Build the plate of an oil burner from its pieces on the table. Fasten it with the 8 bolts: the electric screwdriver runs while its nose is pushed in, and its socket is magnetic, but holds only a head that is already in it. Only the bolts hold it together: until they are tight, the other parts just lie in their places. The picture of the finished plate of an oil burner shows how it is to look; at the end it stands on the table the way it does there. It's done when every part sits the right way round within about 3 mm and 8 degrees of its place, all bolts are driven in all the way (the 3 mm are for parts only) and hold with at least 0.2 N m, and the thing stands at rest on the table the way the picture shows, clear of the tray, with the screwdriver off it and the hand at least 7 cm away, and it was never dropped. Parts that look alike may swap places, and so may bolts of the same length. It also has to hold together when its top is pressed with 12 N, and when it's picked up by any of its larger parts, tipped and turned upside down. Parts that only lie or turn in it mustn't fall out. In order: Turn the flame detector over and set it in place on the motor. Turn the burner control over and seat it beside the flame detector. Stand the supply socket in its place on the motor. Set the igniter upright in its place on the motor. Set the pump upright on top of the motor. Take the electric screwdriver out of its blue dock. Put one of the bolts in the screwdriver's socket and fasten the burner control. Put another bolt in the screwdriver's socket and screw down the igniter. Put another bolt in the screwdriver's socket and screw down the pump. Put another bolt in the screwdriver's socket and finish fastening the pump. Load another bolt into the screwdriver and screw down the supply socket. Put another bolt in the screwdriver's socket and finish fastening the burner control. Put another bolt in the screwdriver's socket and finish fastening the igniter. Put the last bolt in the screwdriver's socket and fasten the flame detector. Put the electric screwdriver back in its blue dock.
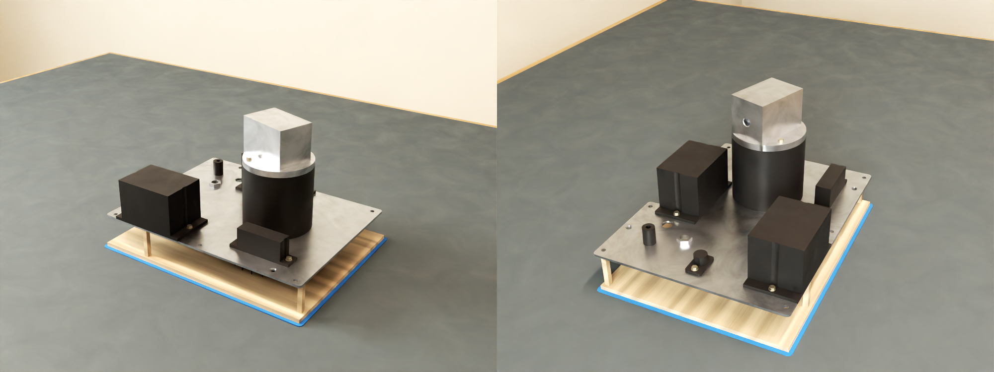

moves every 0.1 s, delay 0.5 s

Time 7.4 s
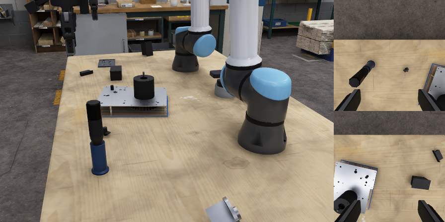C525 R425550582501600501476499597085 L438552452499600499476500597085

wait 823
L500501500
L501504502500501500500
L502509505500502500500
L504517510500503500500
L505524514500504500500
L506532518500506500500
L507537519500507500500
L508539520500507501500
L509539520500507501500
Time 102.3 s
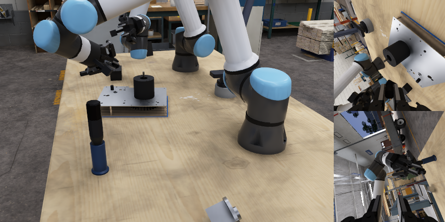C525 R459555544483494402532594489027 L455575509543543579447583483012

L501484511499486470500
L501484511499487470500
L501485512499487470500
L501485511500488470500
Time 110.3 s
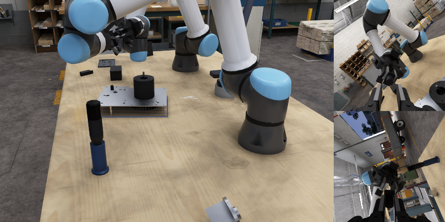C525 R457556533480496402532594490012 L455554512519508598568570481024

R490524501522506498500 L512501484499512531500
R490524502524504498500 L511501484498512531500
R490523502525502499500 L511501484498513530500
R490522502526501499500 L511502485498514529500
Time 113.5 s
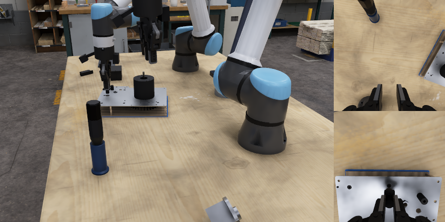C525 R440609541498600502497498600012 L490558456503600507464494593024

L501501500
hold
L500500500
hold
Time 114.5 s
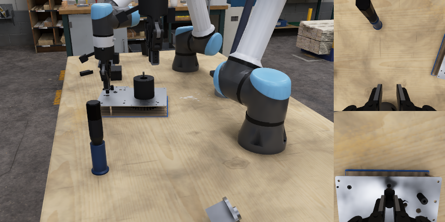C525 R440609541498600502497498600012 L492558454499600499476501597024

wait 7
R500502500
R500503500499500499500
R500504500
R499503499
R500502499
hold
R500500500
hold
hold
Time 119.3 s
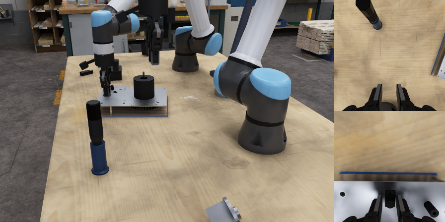C525 R440615540499600501497499600023 L492558454499600499476501597024

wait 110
R500498500
R500495500
R500489501
R500483502500501500500
R500479506501503500540
R500481513501507501540
R500487523502512501540
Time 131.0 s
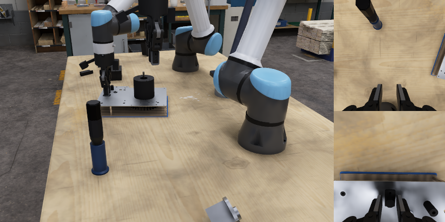C525 R440614541499600501497499600023 L492558454499600499476501597024

R499495533503518501500
R497500541503522502500
R496501546503524502500
R497501549504525503500
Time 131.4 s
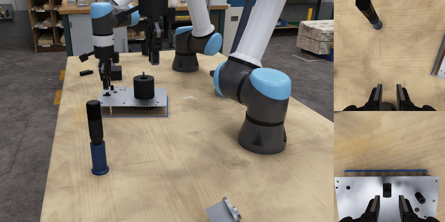C525 R440607543499600501501499600047 L492558454499600499476501597024

R497502549504525503500
R496503548504524503500
R494502550504524503500
R495501550504524503500
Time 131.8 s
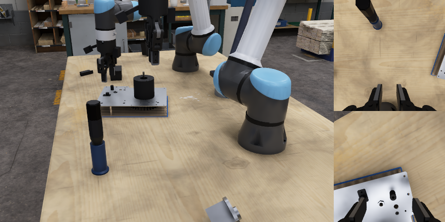C525 R439605558497600505529496596071 L492558454499600499476501597024

R497501550505525503500
R498502548505525503500
R498504546505524504500
R498504545505524504500
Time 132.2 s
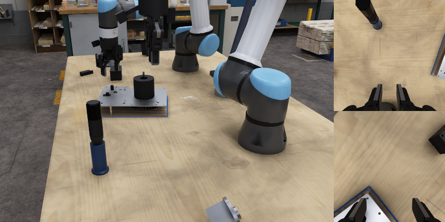C525 R437606582495599512566494575071 L492558454499600499476501597024

R498502546504523504500
R498502541504520504500
R497504532504516503500
R498506522503511502500
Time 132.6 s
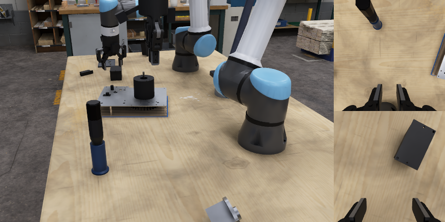C525 R436607601496598518587494549071 L492558454499600499476501597024

R499505512
R500504505501501500500
hold
hold
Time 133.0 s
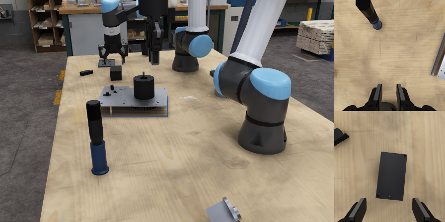C525 R436609621498597525599498516071 L492558454499600499476501597024

hold
hold
hold
hold
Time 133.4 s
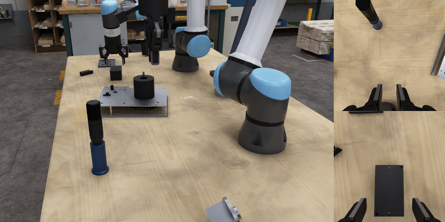C525 R436610624498596526599499511071 L492558454499600499476501597024

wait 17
R500502501
R500504502
R500509503500501501500
R500515505
R500519506
R499519505
R499517505499499500500
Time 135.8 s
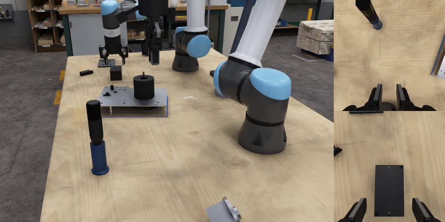C525 R435610624498596527599499511071 L492558454499600499476501597024

R499514504
R500509502
R500505501
R500503501
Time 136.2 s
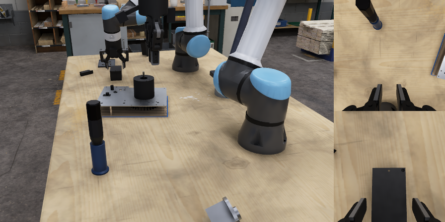C525 R435617626498596527599499510071 L492558454499600499476501597024

hold
hold
hold
hold
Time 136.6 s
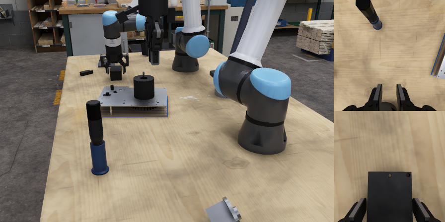C525 R435623628498597526599499511071 L492558454499600499476501597024

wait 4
R500500500500500500460
R500500500500500500460
R500500500500500500460
R500500500500500500490
R500500500500500500490
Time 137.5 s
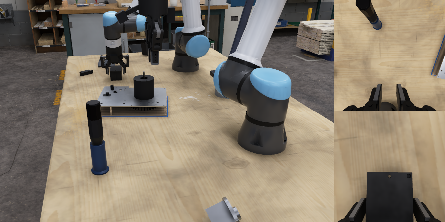C525 R435623628498597526599500511071 L492558454499600499476501597024

R500500500500500500490
hold
hold
hold
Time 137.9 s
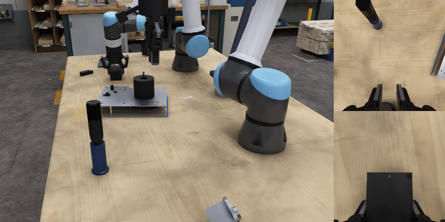C525 R435623628497597526599500511054 L492558454499600499476501597024

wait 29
R500498500 L499500503501498502500
R500495500 L496500508502496505500
R500490498500500499500 L493501517503492509540
R501483496499499498500 L489501528506487514540
R502478491497497494500 L486502538509483518540
R502477486494494488500 L483504543513482520523
R503477479490492482500 L482505547516483521500
R506478472486490478500 L482504546519484520500
R507477467484490476500 L482503547522486519500
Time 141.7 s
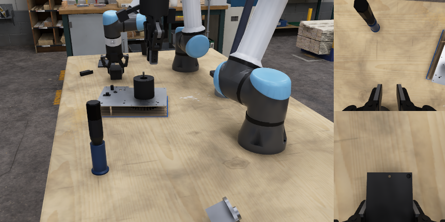C525 R435620628498597526599499511054 L489558459489599502467494594047

R508475465482491476500 L481503547524489518500
R508474465481492476500 L480502547526492516500
R507477466480494477500 L480501547527495513500
R506479466480496477500 L481501549528498511500
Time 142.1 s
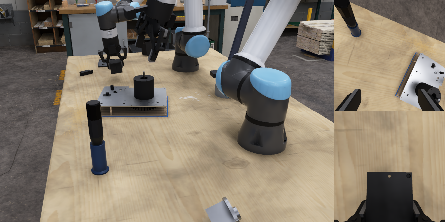C525 R437611620515598515596482522054 L482560478460591515450465579085

R504479467480498479500 L482502549529501509500
R505478467479500480500 L483503550529504506500
R506476466479502481500 L482504551529507504500
R506475466480504482500 L483503548527509502500
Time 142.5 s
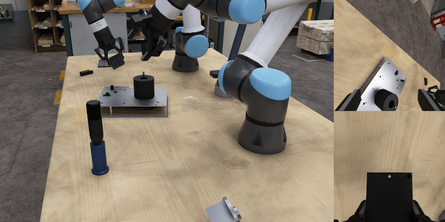C525 R440601607543590498583462540054 L475561496439573532450434556085

R506475465479506483500 L483503546525511500500
R505476465480508485500 L486503540521511500500
R505476465481511485500 L487506533516510499500
R505476466483512486500 L491505523510507500500
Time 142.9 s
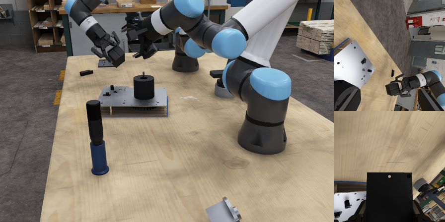C525 R443591591570566473567453558054 L466561520432544559459411519085

R503476466484514488500 L493503514
R502478468487514491500 L496502508
R502481472489514492500
R501485479492511494500
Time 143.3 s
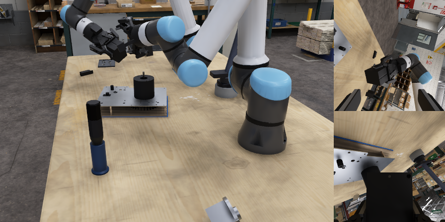C525 R446580575578539451562457565054 L459563538442523578459409496085

R500490486495508496500 L500500500
R500494491497505497500
hold
hold
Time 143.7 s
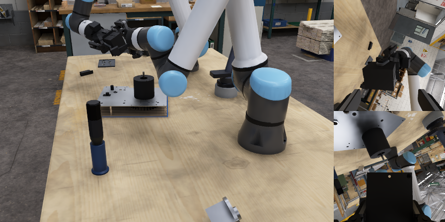C525 R448571562572517433567460562054 L456564544445518582459409492085

hold
hold
hold
hold
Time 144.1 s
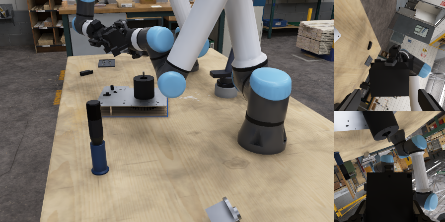C525 R448566555564507423572460557054 L456564544445517582459409492085

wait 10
L499500500
L497501503
L495501507501500499500
L492502511501500498500
L489503514
L489503516
L490503515501499499500
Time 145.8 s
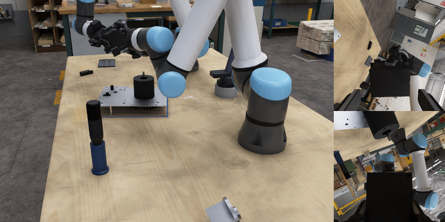C525 R448566555564506423572460557054 L456564544446517582459409492085

L492502512
L494502509500500500500
L496501506
L498501503500500500460
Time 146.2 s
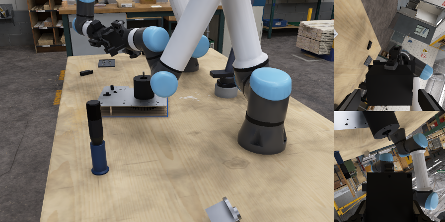C525 R448566555564506423572460557054 L452565550446518582457410491085

L499500501500500500460
L500500500500500500460
L500500500500500500490
L500500500500500500490
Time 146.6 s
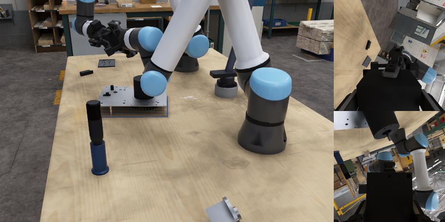C525 R448566555564506423572460557054 L449566555446518582457410491085

L500500500500500500490
hold
hold
hold
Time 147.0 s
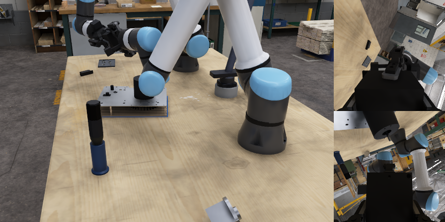C525 R448566555564506423572460557054 L449566555446518582457410491074

hold
hold
hold
hold
hold
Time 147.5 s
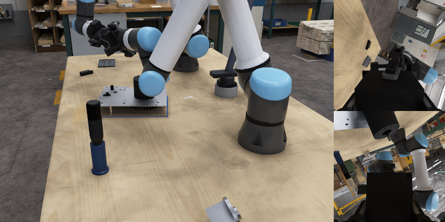C525 R448566555564506423572460557054 L449566555446518582457410491074

hold
hold
R500500500500500500514
R500500500500500500511
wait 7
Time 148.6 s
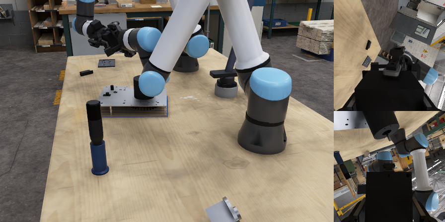C525 R448566555564506423572460557065 L449566555446518582456410491074

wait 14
R498499503
R494498507
R490498514
R487499520499499502500 L502499497
R485498525498498505500 L504500493500499499500
R487497529497496510500 L505502488499498497500
R493497532496492517500 L504506484498496493500
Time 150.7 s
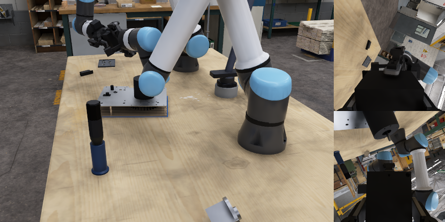C525 R447565557564506423572460557065 L449566555446518582457410491074

R498497534495489523500 L503510482495493488500
R501496536495487527500 L500517481492489481500
R502495538495486529500 L498523480489487476500
R503495539497486529500 L498526479486487474500
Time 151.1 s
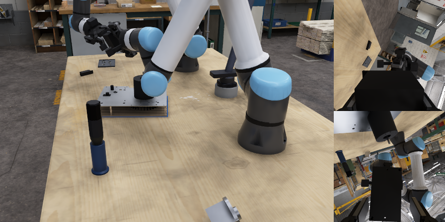C525 R441565567565509425573468560065 L450567552445519581455411490074

R504496538498485529500 L500527478484487474500
R504498537500485529500 L501527477482488474500
R504498538501485529500 L501526477480490474500
R504497538503485528500 L500525477478493475500
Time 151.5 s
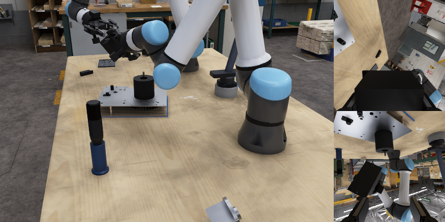C525 R441563583570529435568500574065 L450574544442540571435424490074

R504497538505485527500 L500525478477494476500
R504497538506485527500 L500525478476496476500
R505497537508485526500 L501524479477498478500
R505496537510486526500 L501524482480500481500
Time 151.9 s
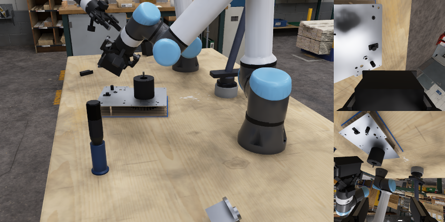C525 R443562600564557449545527585065 L449587534455576548412453492074

R504496536511487525500 L500522487485500486500
R502496537512487524500 L499520492490500491500
R501496536513488523500 L499517496495500496500
R501496532513490520500 L499512499
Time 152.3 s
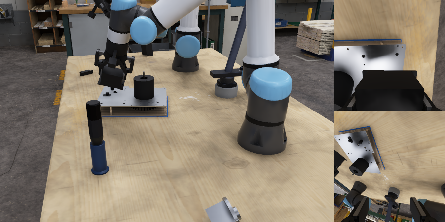C525 R444561617546582466513532594065 L449598525485598516401485497074

R501495528512492517500 L499507501
R501496521509495512500
R500498513506497507500
R500499506
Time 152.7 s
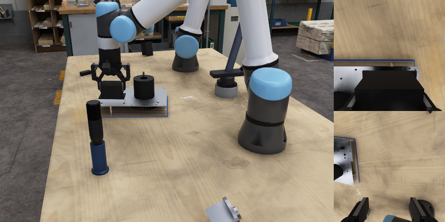C525 R445560633519597486486517598065 L449607521499600500400499499074

hold
hold
hold
hold
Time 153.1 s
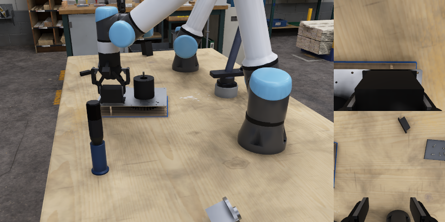C525 R445558642502600499476501597065 L449609521499600500400499499074

hold
hold
hold
hold
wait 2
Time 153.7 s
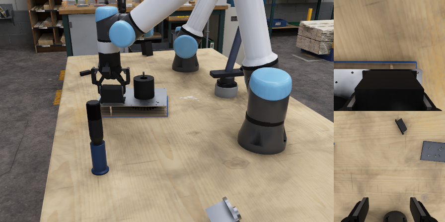C525 R445558642501600500476500597065 L449609521499600500400499499074

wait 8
L500500500
L500502500
L500503500500500499500
L500504500
L500504501
L500505501
L500505500
L500504500
L500503500
L500503500500500500500
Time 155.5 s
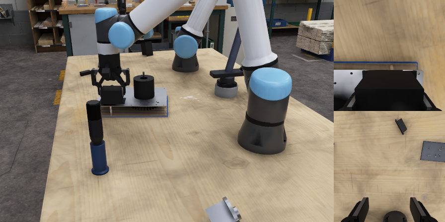C525 R445558642501600500476500597065 L449611521500600500400500499074

hold
hold
hold
hold
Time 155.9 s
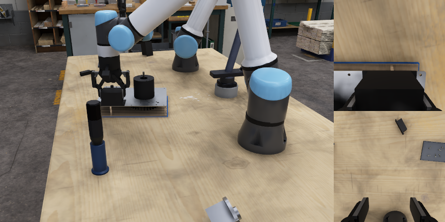C525 R445558642501600500476500597065 L449613521501600501400501499074

hold
L500502499
L500500499500500500514
L500499499500500500510
hold
L500500500
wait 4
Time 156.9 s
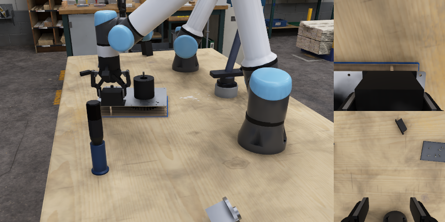C525 R445558642501600500476500597065 L449613521500600501400500499084

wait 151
R499501500
R496504500500499500500 L500497500
R491509501500497500500 L500493500
R482517502500495500500 L500485499
R474523503500493501500 L501479497
R468529502500491501500 L503475492
R465532502500490500500 L507473486500501500500
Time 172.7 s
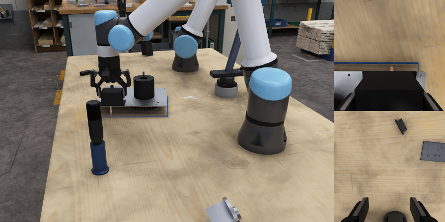C525 R445558642501600500475500597065 L449612521501600501400501499084

R464533501500489500500 L513474477
R464533500500489501500 L518475470500501500500
R465533499500489502500 L522476466499502500500
R466533499500489502478 L523478465
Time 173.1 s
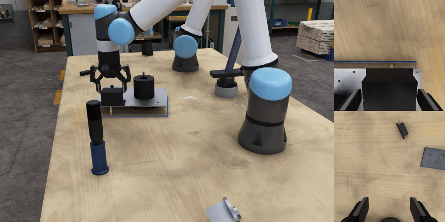C525 R436566643501600500467500594065 L449605520500600501400500499084

R465535501500489501500 L523477463500502499500
R464537502500489501500 L522476462500502499500
R464536502500490502500 L522476464
R467534501500490501500 L523477466499502499500
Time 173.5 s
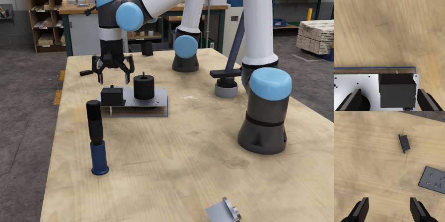C525 R420581643502600500452501588065 L455594509499600501400499501084

R473529500500491501500 L523477466
R480526500500493502500 L523477465499502499500
R487519499 L524477464
R493512499500499501500 L524477463499502499500
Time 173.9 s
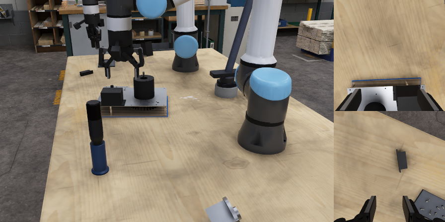C525 R407595644502600500439501580043 L464585495499600501400499503084

R497504499 L523477465499502500500
L521477466
L520479468499501499500
L520482471499502499500
